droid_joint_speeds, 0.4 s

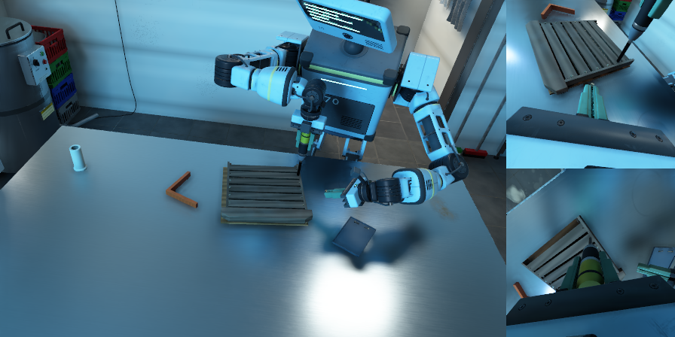R joints 126 26 -90 119 97 -90 93, 392 -66 182, 0 -1 -100, 0 100 -1, 32. L joints 78 35 -54 91 107 -71 115, 502 68 90, -17 -82 -55, -98 21 -1, 2. Torso joints 377. Base. Camera 1493 109 937, -74 -24 -63, -36 93 7

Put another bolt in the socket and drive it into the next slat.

[0.00, 0.00, 0.00, 0.00, 0.00, 0.00, 0.00, 0.87, -0.54, -0.05, 0.32, 0.21, 0.55, 0.26, -0.37, 0.98, 0.000, 0.000, 0.000, 0.000]
